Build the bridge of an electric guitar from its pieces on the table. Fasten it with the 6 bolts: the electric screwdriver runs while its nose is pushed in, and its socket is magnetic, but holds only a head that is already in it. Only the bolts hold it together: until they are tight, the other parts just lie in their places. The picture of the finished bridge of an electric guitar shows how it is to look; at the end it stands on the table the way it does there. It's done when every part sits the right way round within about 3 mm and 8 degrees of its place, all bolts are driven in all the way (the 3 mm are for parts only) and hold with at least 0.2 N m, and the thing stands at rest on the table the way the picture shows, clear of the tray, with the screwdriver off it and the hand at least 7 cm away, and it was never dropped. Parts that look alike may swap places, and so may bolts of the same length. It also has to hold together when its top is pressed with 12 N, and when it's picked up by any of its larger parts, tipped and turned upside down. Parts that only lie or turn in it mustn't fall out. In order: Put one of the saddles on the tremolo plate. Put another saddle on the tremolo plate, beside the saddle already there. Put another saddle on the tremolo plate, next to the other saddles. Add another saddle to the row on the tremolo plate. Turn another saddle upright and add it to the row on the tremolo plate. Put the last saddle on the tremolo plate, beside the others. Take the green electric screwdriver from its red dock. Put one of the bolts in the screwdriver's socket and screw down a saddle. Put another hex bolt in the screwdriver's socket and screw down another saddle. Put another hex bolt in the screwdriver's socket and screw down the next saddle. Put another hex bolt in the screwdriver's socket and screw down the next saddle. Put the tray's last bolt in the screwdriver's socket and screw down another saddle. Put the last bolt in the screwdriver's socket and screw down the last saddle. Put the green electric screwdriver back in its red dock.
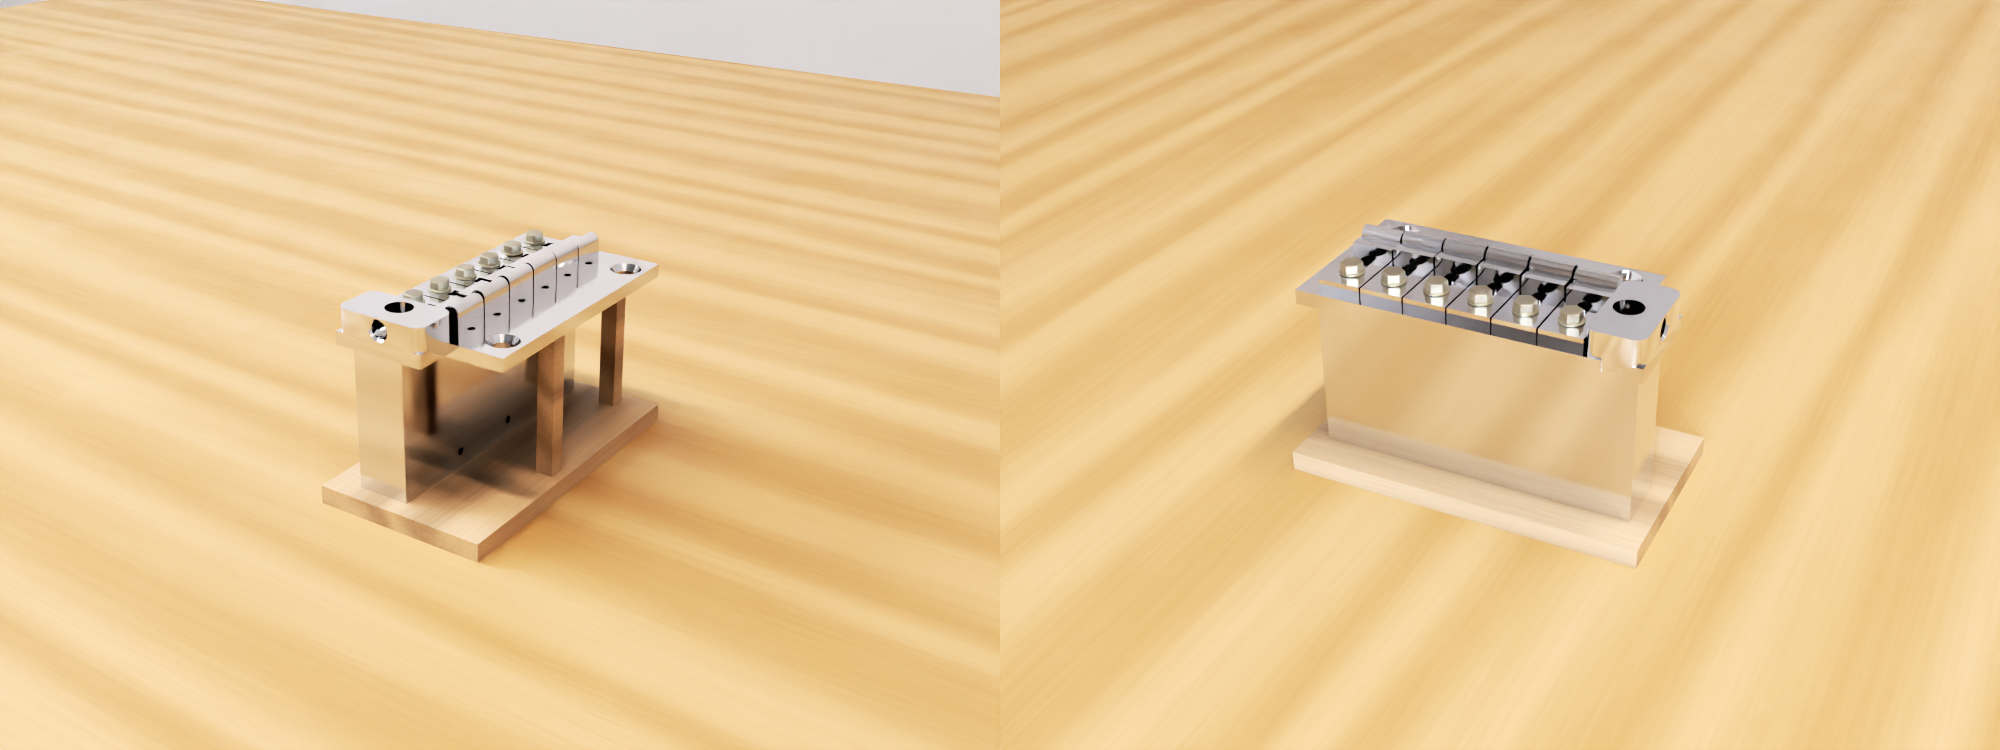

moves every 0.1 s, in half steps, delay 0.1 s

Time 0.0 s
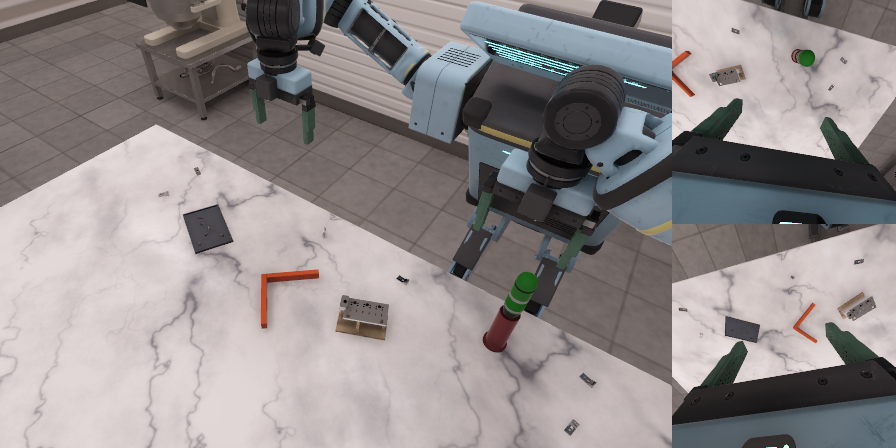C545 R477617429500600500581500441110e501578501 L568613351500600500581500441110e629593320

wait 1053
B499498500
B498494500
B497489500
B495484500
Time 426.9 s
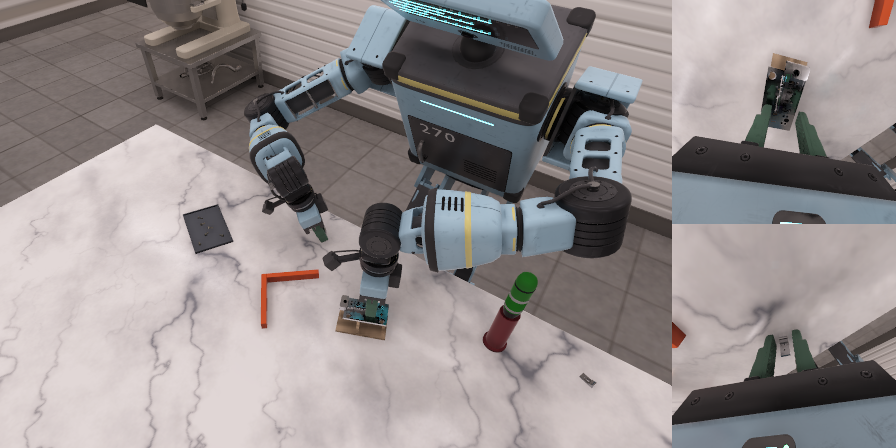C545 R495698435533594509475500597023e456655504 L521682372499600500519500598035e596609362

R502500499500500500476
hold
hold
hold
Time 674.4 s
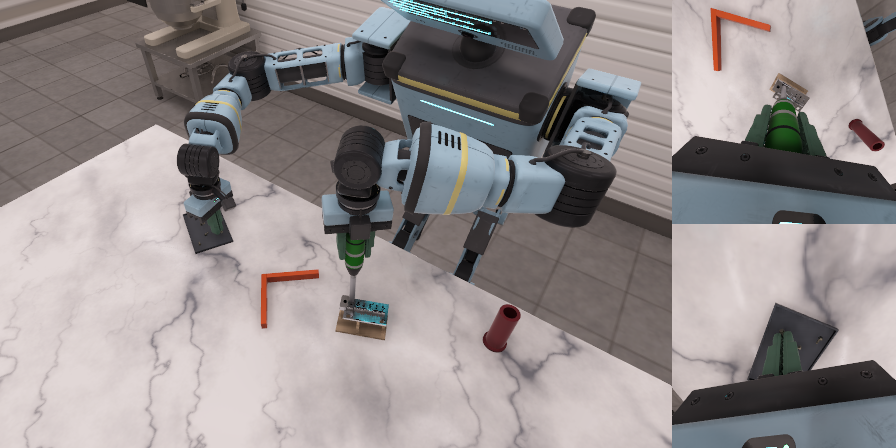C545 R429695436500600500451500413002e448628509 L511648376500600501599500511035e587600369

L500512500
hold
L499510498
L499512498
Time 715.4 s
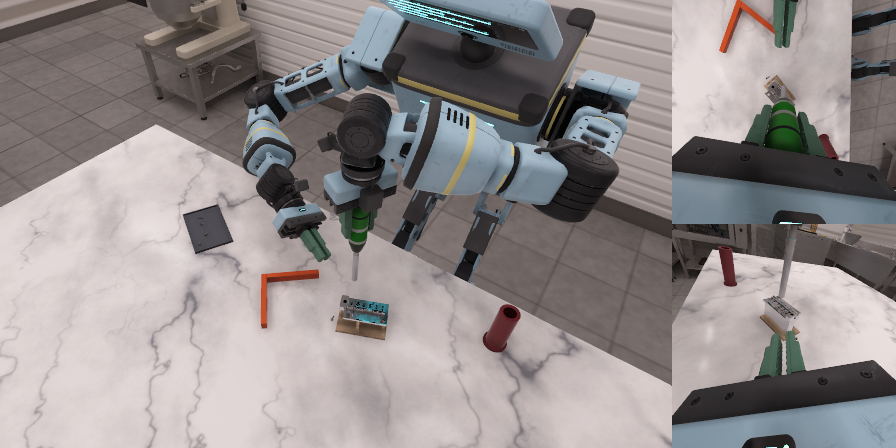C545 R496677398554532422435456438007e455652517 L513638380500600501589500545035e588599369

R454502520481474562500 L509518477
R457504520481472559500 L504514492
R457504520481470559500 L502508499
R457504520483468558500
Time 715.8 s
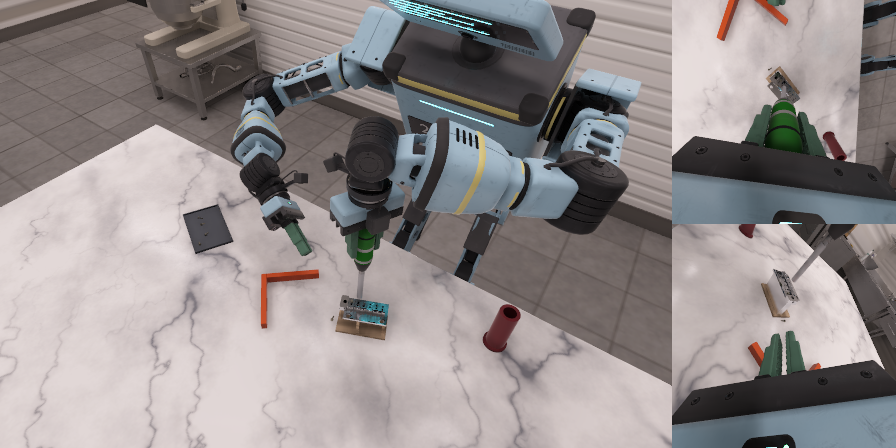C545 R486678402551545426476425438007e454648520 L515643374500600501589500545035e591601367

R460502520483466558500e494478505
R461504522485464557500
R461504525485462554500
R461502522485460554500
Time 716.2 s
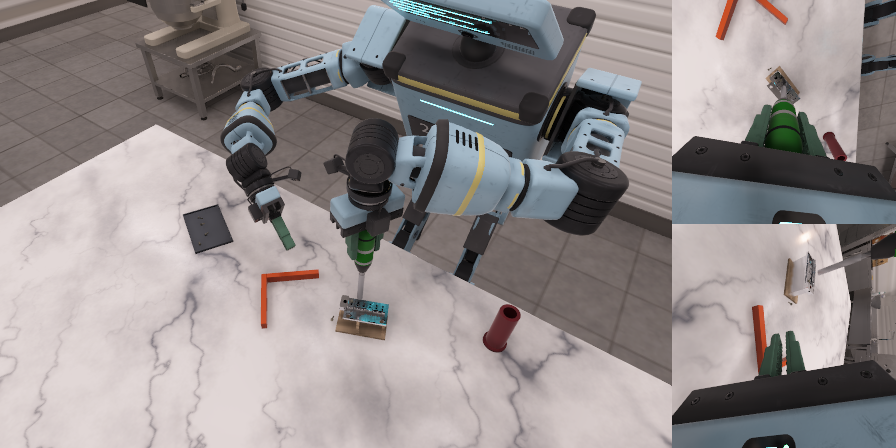C545 R477678407547557432525418449007e453644521 L515643374500600501589500545035e591601366

R461502522486458553500
R460504520488456551500
R462504521488454551500
R462504521489452550500
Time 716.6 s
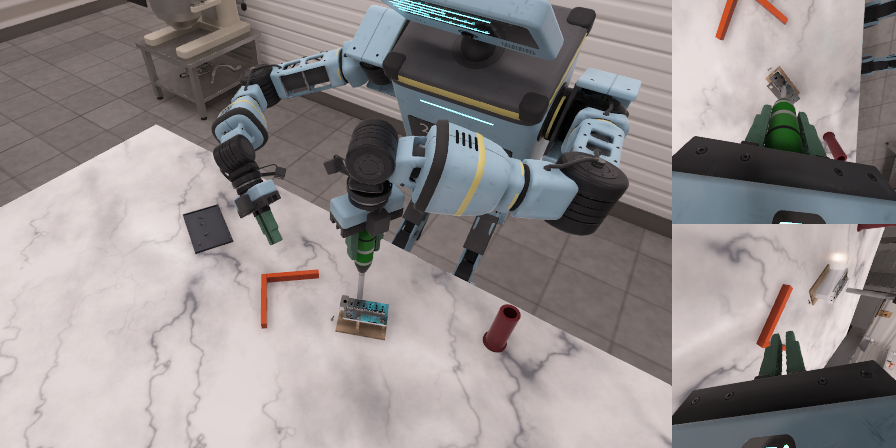C545 R468679412542568440568432472007e452642522 L515643374500600501589500545035e591601366

R462506521490452547500
R464506519490450547500
R464508522491448546500e495486497
R465506524493446545500
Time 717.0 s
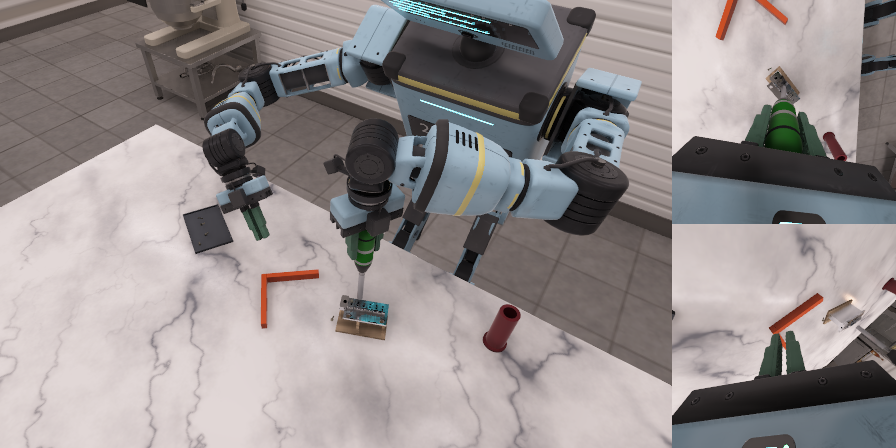C545 R460680416536577448592462507007e451640521 L515643374500600501589500545035e591601366

R466506525495446541500
R465510526496444539500
R465512526496442539500
R465512526496442537500
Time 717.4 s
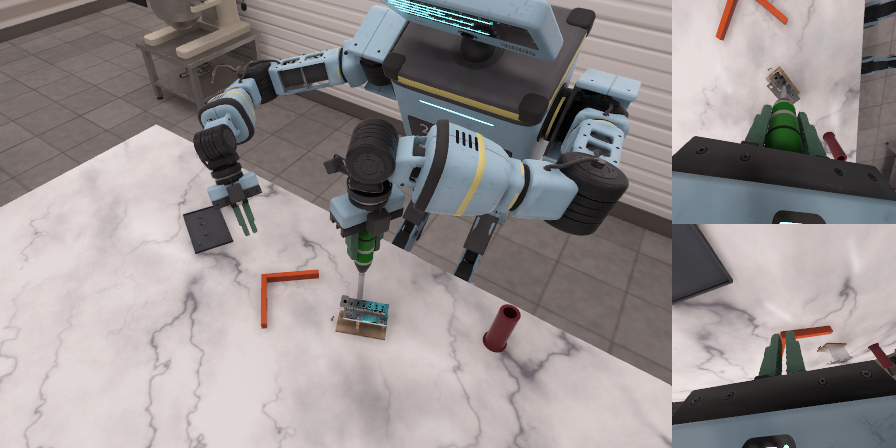C545 R453682422530586458588492546007e450638521 L515643374500600501589500545035e591601366

R466510528498440535500
R464510529500440534500
R463512531501438533500
R460514530501438530500e497488500
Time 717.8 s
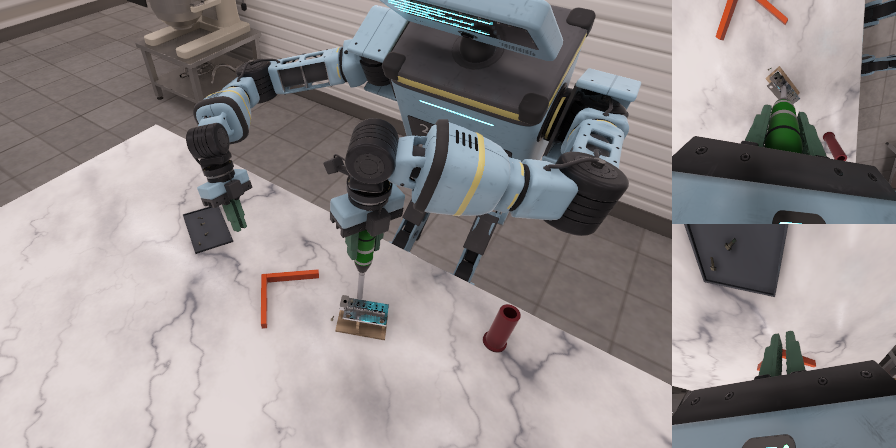C545 R446684427524591467564511576007e450637520 L515643374500600501589500545035e591601366

R462514529503438529500
R463508531504436527500
R461508532505434525500
R459508532506434523500
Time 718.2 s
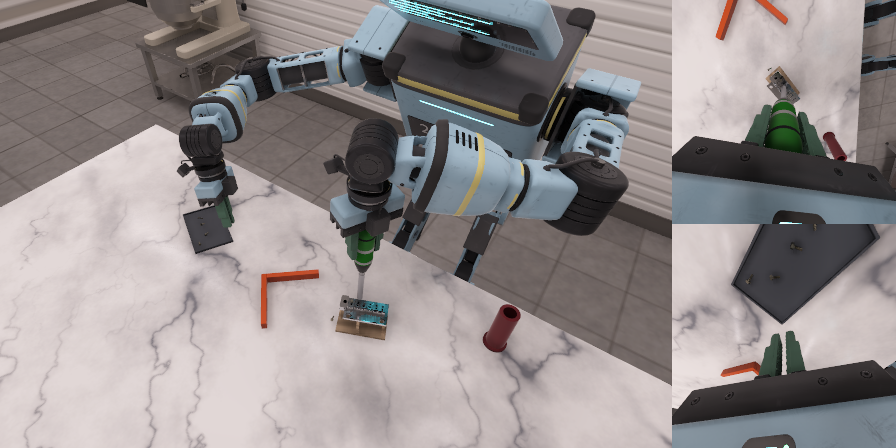C545 R437687434515597479512519597007e450635520 L515643374500600501589500545035e591601366

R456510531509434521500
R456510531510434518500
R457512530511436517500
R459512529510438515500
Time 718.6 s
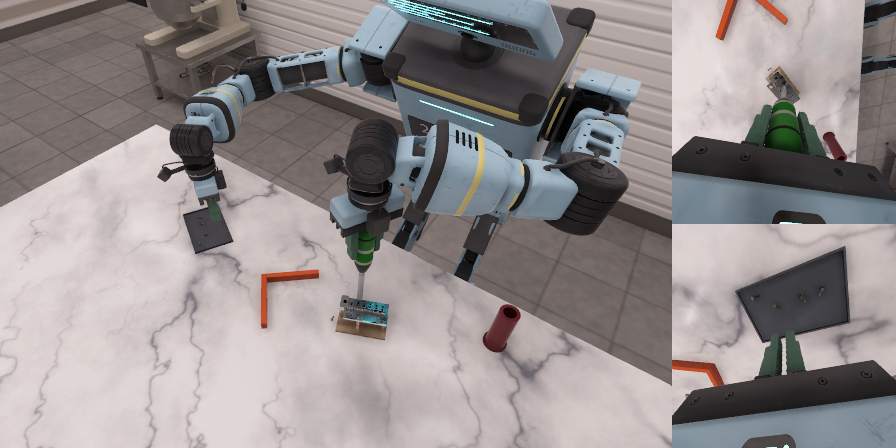C545 R427689441508599490462512592007e449635519 L515643374500600501589500545035e591601366

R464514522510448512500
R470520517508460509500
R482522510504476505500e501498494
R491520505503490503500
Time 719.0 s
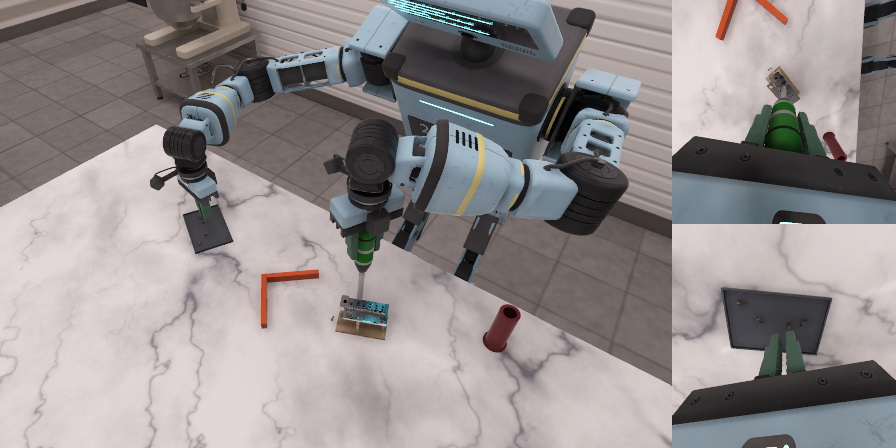C545 R419692446501600499429501570007e449635518 L515643374500600501589500545035e591601366

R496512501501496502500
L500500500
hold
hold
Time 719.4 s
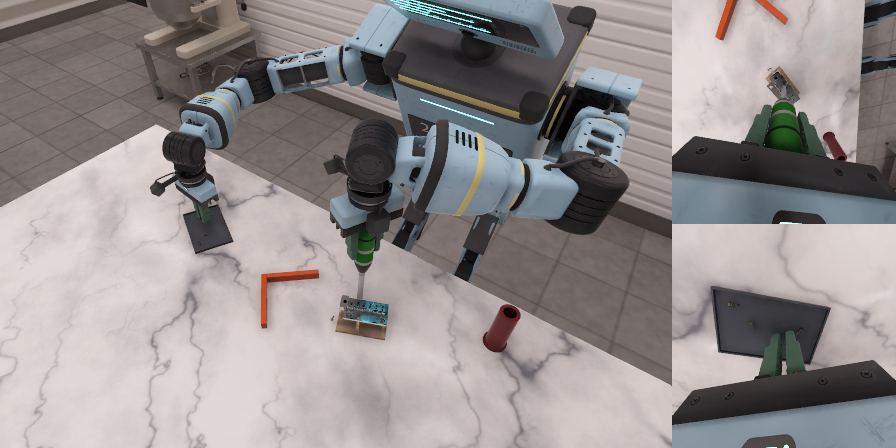C545 R418695447500600500425500566007e450635517 L515643374500600501589500545035e591601366

hold
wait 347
R501500502500502500504
R505496509500508500500
R510490518500516500500
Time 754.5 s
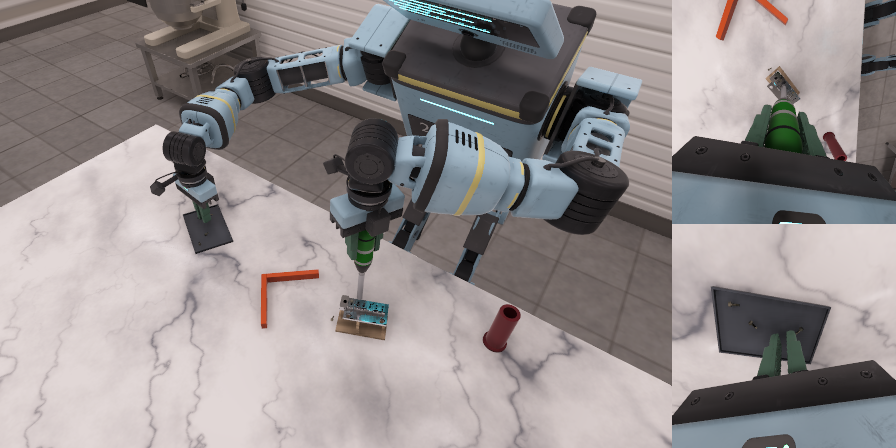C545 R418695447500600500426500567011e450635517 L515643374500600501589500545035e591601366

R514490527500524500500
R518494532500528500500
R516500526500522500500 L500494500
R509508514500514500500 L500490500
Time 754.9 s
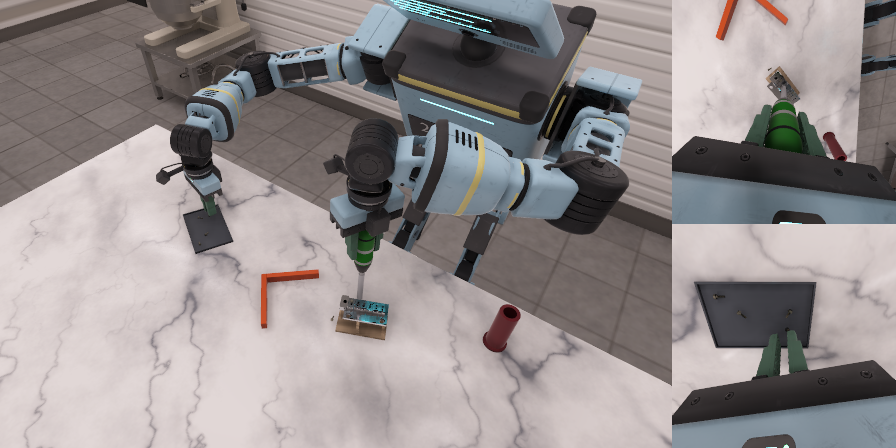C545 R422694453499600500439500579011e450633523 L515643374500600501589500545035e591601366

R504510505 L498482504500504500500
L496474514500510500500
R500502500 L490472532498520501500
L483476548498532501500
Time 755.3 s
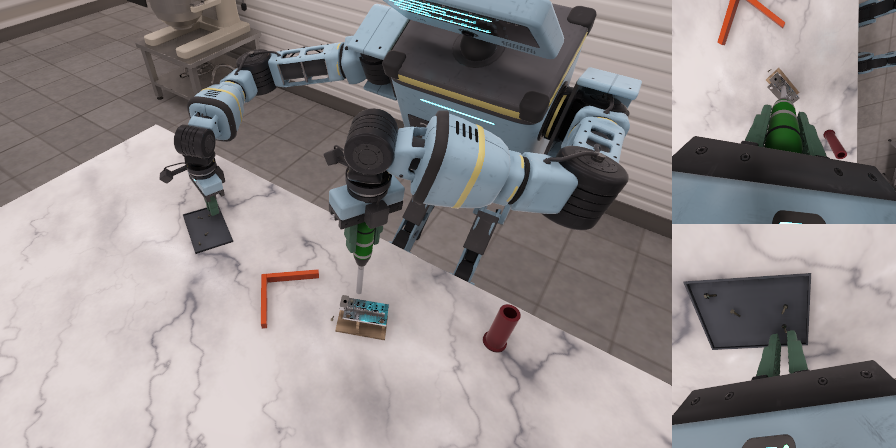C545 R422695454499600500442500582011e450633525 L514639376500600501591500540035e590599367

L479482556499538498500
L479486556499538498500
L485492541500526500500
L494496521501514502500
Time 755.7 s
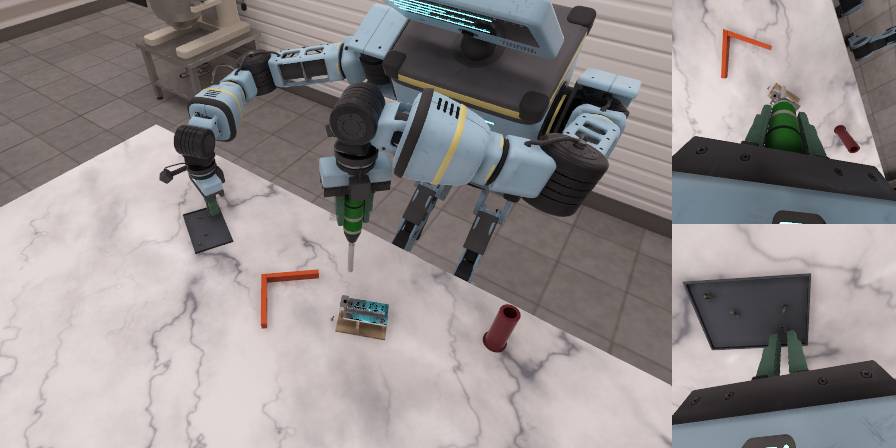C545 R422695454500600500442500582011e450633525 L510636388500600500599500515035e584597372

L498498507
L501498502500502500500
hold
hold
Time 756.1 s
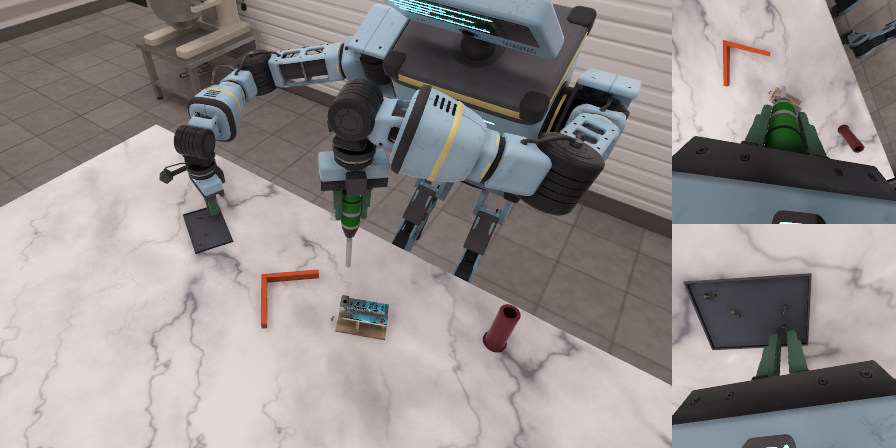C545 R422695454499600500442500582011e450633525 L509636389500600501599500511035e583597373

hold
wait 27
R498504504499496498500
R497506503499492498500
R497504503500492500500
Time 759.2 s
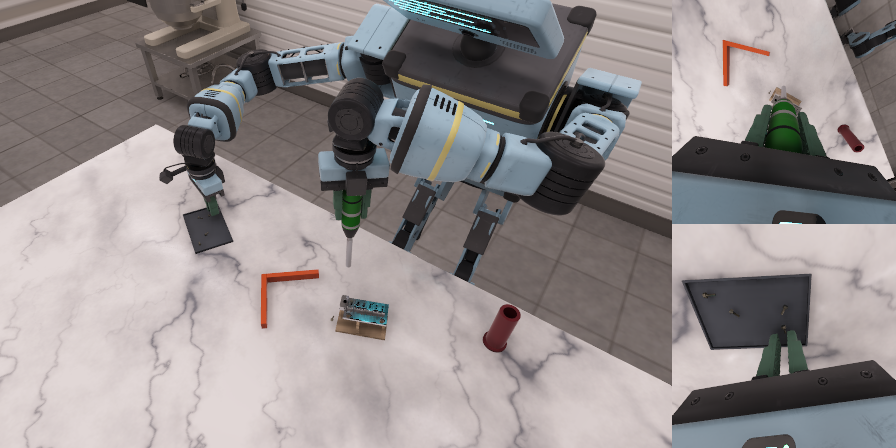C545 R422696454500600500441500580011e450633525 L509636389500600501599500511035e583597373

R498502501500494500500
hold
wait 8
R500502500
R500504500
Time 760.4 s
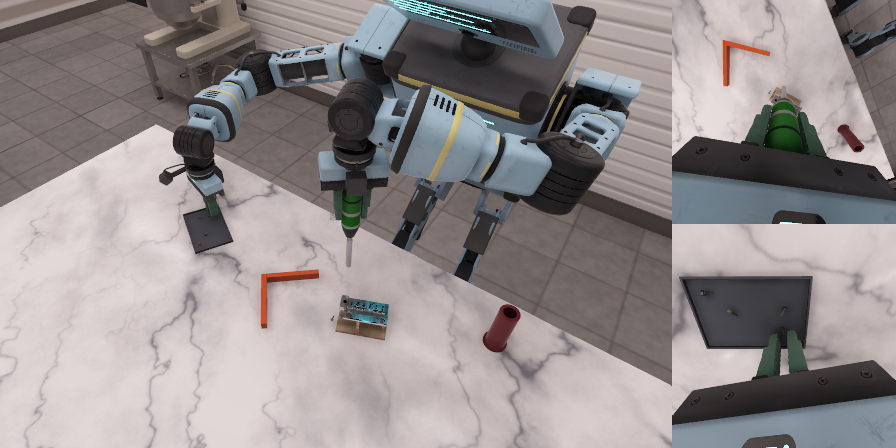C545 R422696454500600500438500578011e450634525 L509636389500600501599500511035e583597373

R500506500
R503508500
R503508500
R501508502
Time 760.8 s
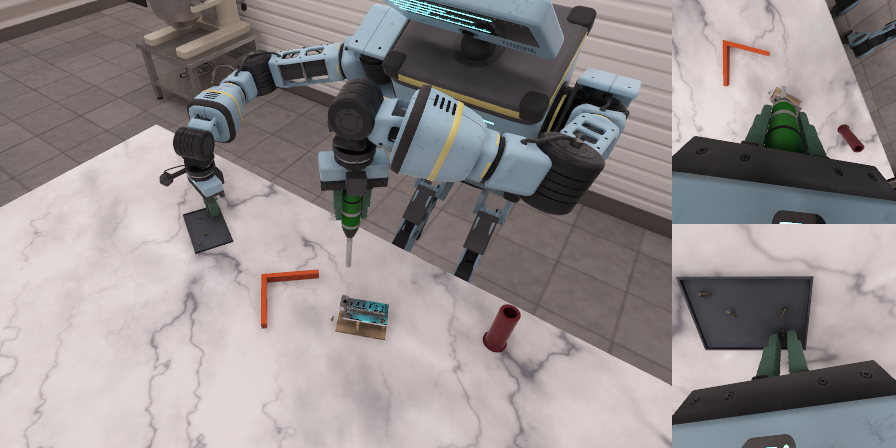C545 R422697454500600500438500578011e450634525 L509636389500600501599500511035e583597373

hold
R498504501
hold
R500500500
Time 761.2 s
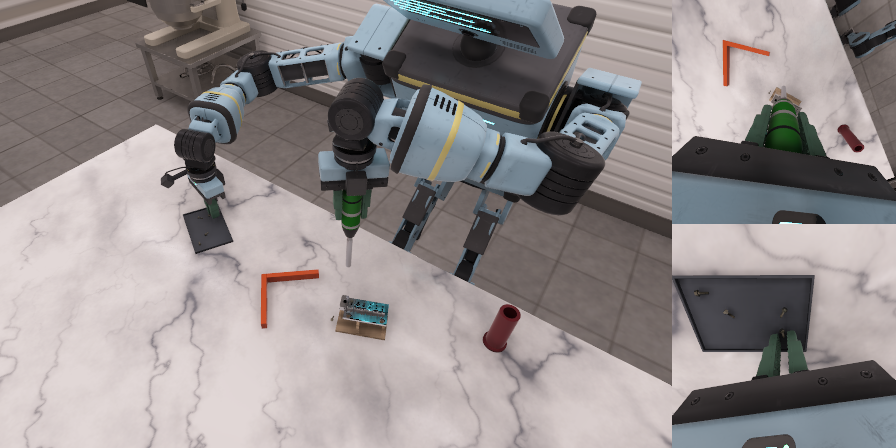C545 R422698454500600500438500578011e451634525 L509636389500600501599500511035e583597373

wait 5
R500500500500500500489
hold
hold
hold
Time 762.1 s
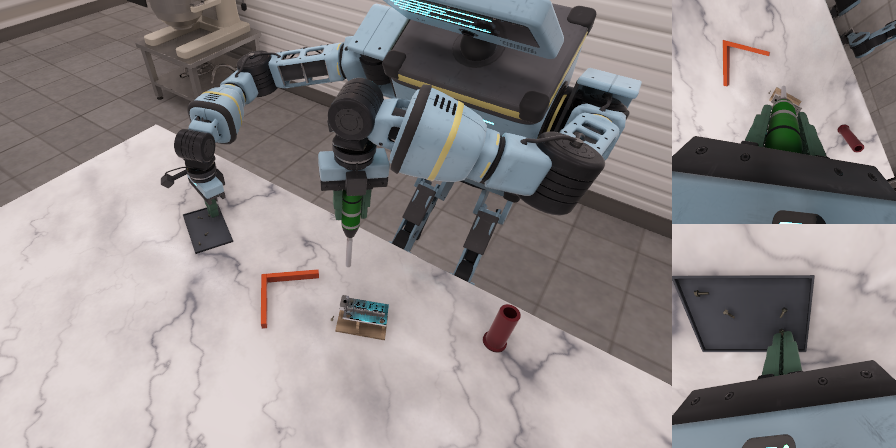C545 R422698454500600500438500578002e451634525 L509636389500600501599500511035e583597373

hold
R500496500
R498492501
R498488501
R500488500
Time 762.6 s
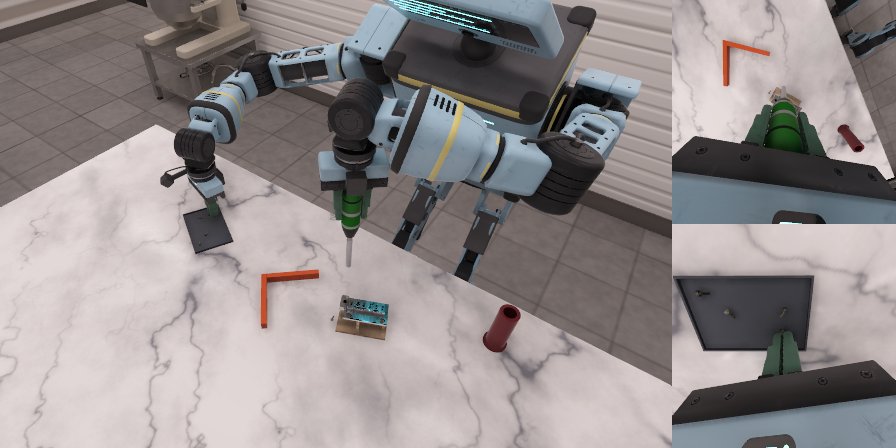C545 R422698454500600500438500578002e451634525 L509636389500600501599500511035e583597373

R500488500
R501490502
hold
R500498500
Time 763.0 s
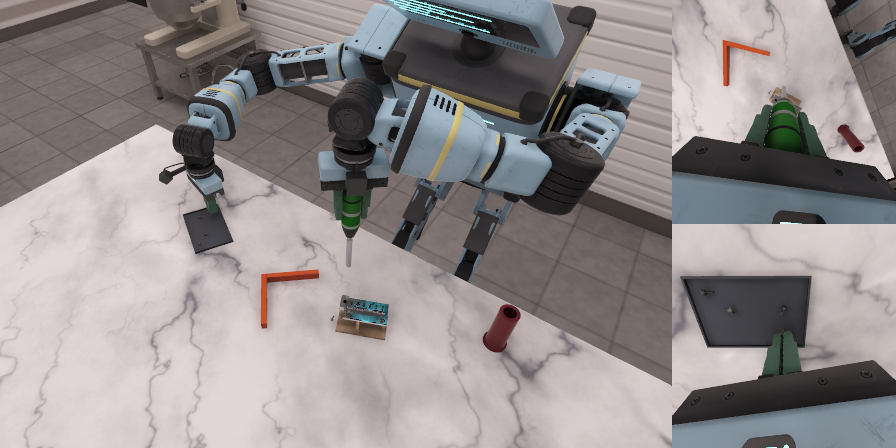C545 R422695454500600500438500578002e450633526 L509636389500600501599500511035e583597373

hold
hold
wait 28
R503494500
R506490498500504500500
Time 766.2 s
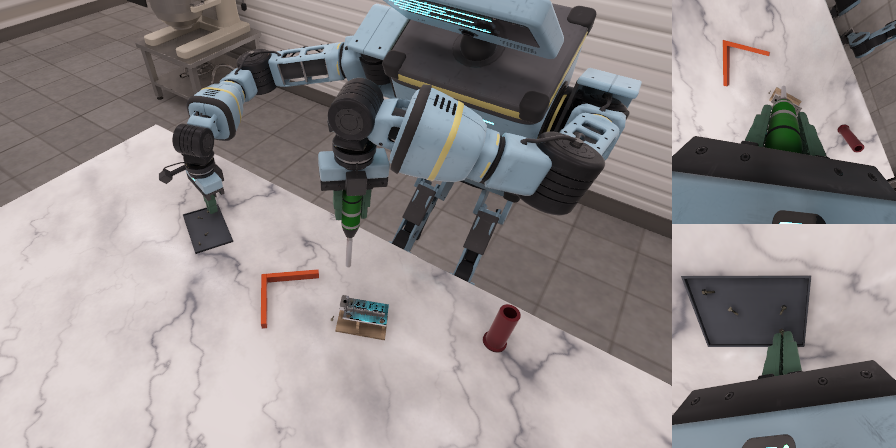C545 R422695454500600500438500578002e450633526 L509636389500600501599500511035e583597373

R512484493497516497500 L498496501
R519482485495530494500
R528484477490544490500
R536486471487556487500
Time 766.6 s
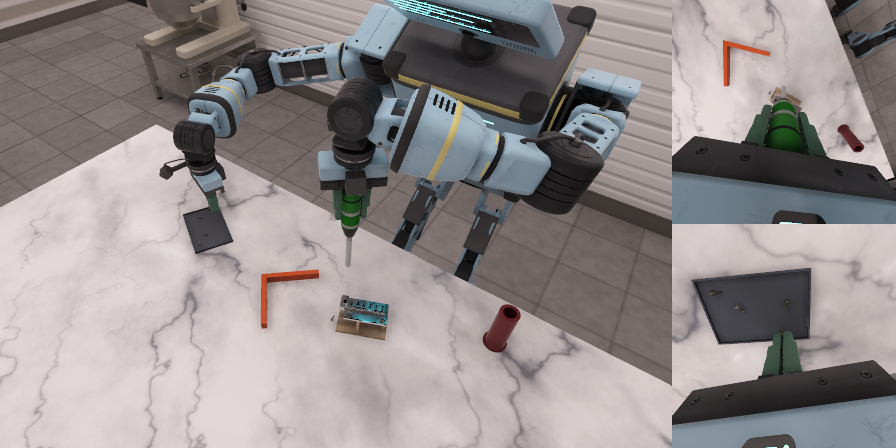C545 R424692453502600498448503585002e450633526 L509636389500600501599500511035e583597373

R540488467489562483500
R542488466490564482500
R542490466491566479500
R540488467491566476500
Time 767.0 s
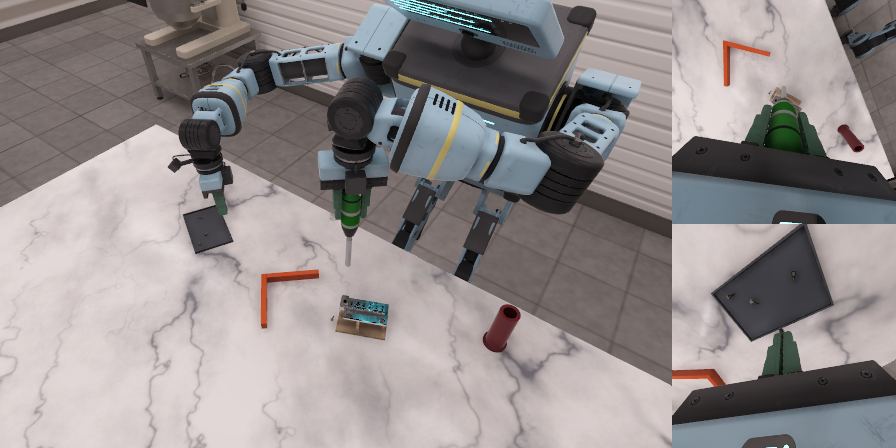C545 R433689446510599487491514599002e451634527 L509636389500600501599500511035e583597373

R541490468492566475500e500498503
R540490467496564473500
R537488467497562471500
R537490467497562468500
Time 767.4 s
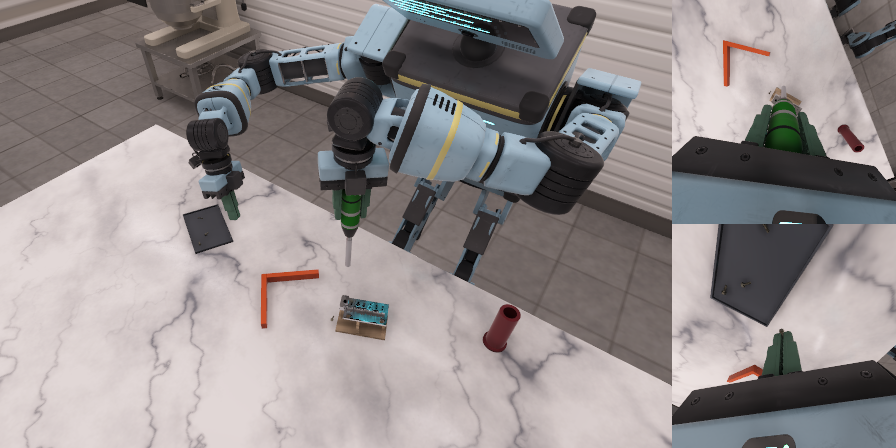C545 R440687440517596476535517592002e451634527 L509636389500600501599500511035e583597373

R536490468497562468500
R537488469499562467500
R536488471502560465500
R536488471502558462500
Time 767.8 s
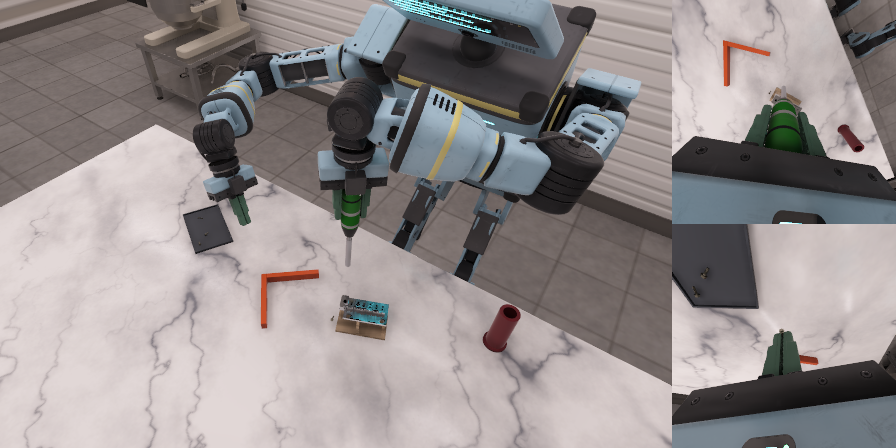C545 R449685432525590463579502561002e451636527 L509636389500600501599500511035e583597373

R536490471503556459500
R536492471504556458500e501502502
R534492472506554457500
R534492472506552457500
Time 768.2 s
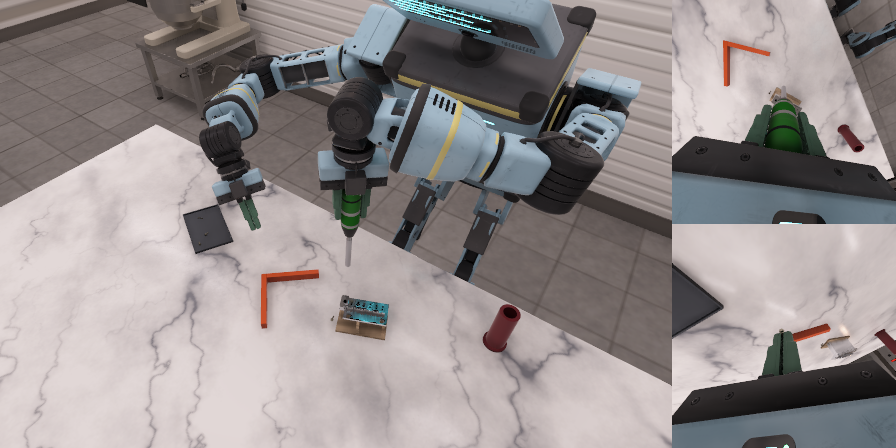C545 R457682425533582453594475522002e452637527 L509636389500600501599500511035e583597373

R535494474509552454500
R534494475510550453500
R534494475509548451500
R535496476511546450500
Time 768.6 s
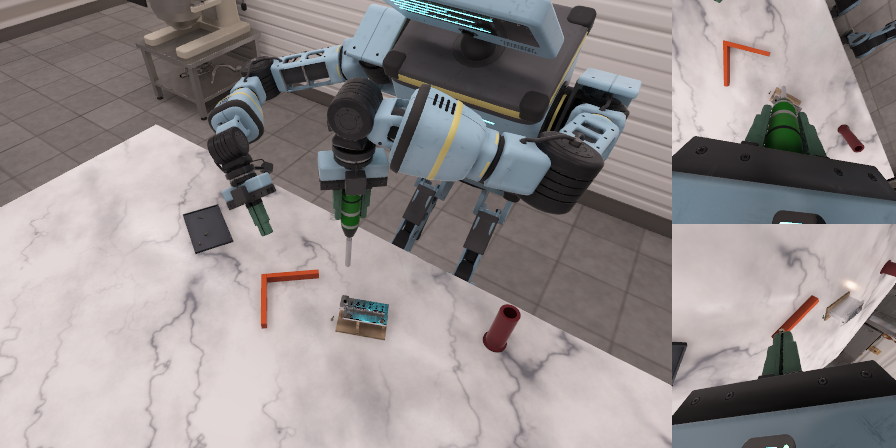C545 R464681419539573444581444485002e452639527 L509636389500600501599500511035e583597373

R536496478512544449500
R536496478514544447500
R539500478514542445500
R539500478514538445500e502510496
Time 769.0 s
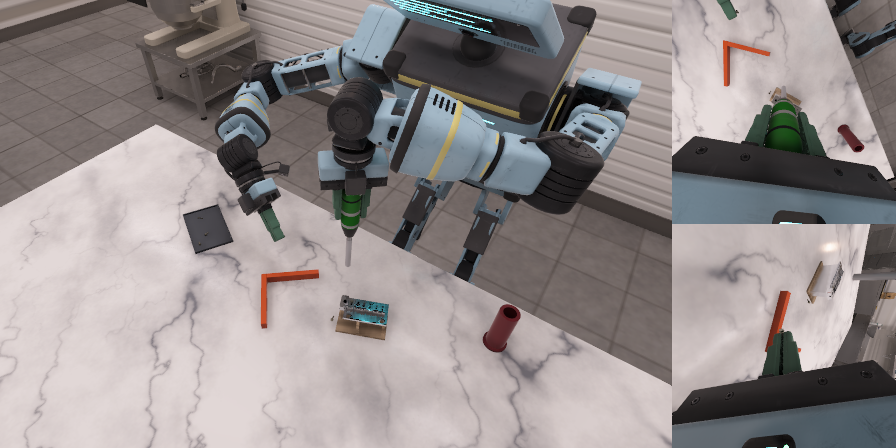C545 R472680414545562435545422456002e453642526 L509636389500600501599500511035e583597373

R538500479514536445500
R536498478515536443500
R542500478516532440500
R545498476516530440500
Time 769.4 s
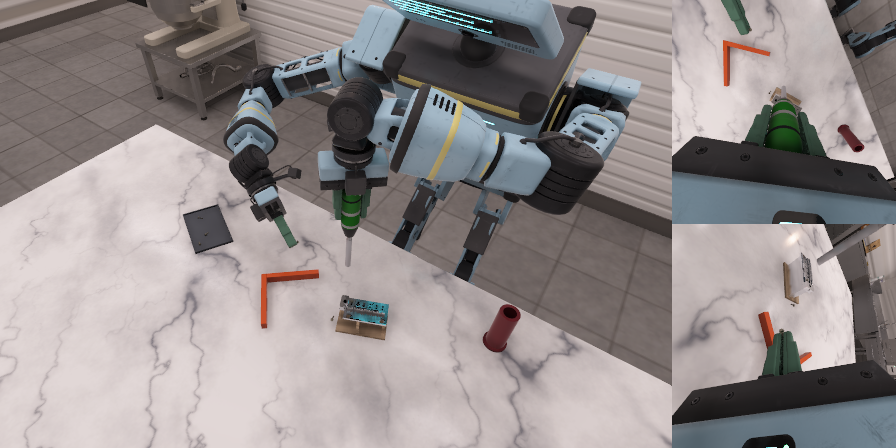C545 R479680410549551429502418442002e454645525 L509636389500600501599500511035e583597373

R548498473517528439500
R548496473519526438500
R549496475519524438500
R548494476520522439500
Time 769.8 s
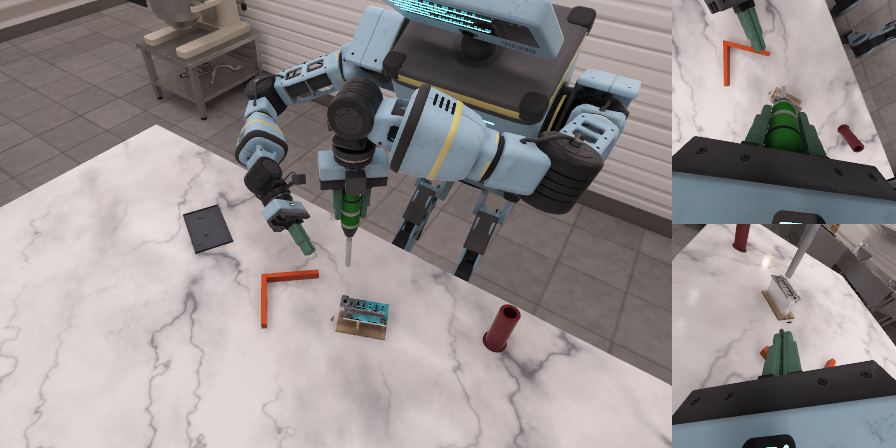C545 R490680404553536423449441437002e455650522 L509636389500600501599500511035e583597373

R545492476520518439500
R544492474519516441500e508522475
R541496471516514450500
R540496470511508463500
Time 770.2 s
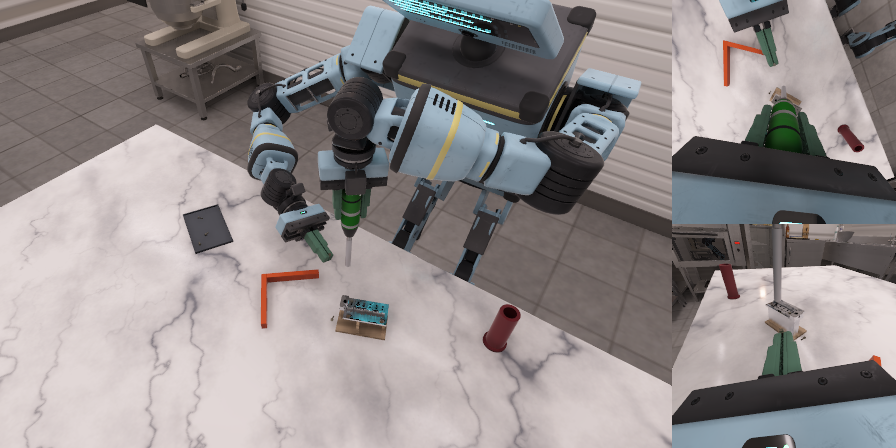C545 R500679398555523420422481441002e457655518 L509636389500600501599500511035e583597373

R534494472506504479500
R527494476502502490500
R518494480
R511498488
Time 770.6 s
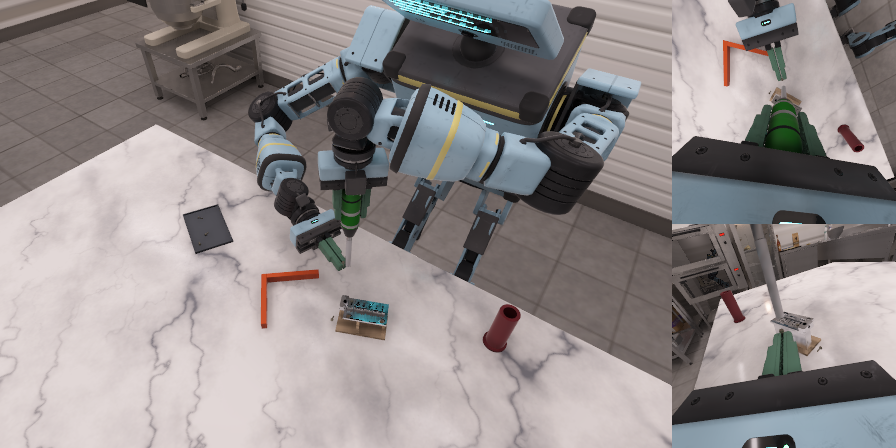C545 R507677392555517418417499444002e458658511 L509636389500600501599500511035e583597373

hold
hold
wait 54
R502498499
R503496495
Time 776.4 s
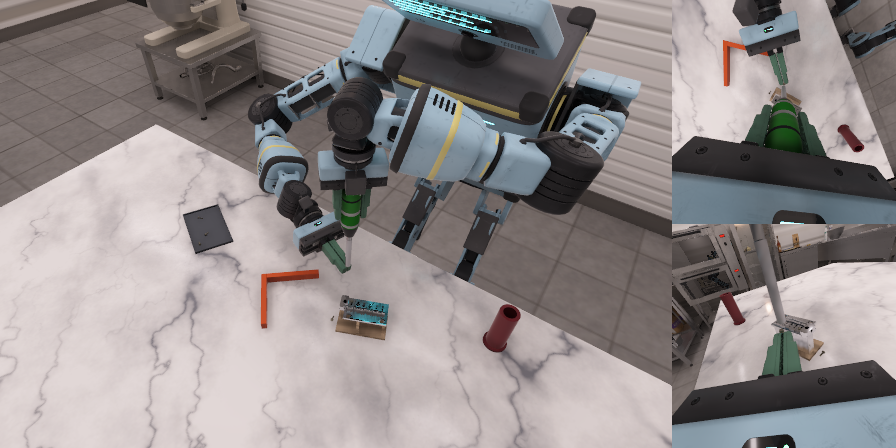C545 R509677391555517418417499444002e458658509 L509636389500600501599500511035e583597373

R505494493
R502494493
R502494496
hold
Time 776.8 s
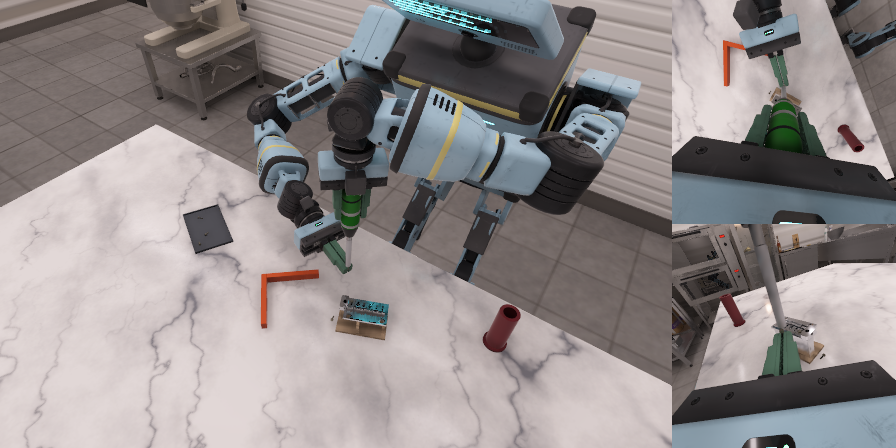C545 R509676389555517418417499444002e458657508 L509636389500600501599500511035e583597373

hold
R500500500
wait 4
R500500500
hold
R499498498
R499496498
R499494498
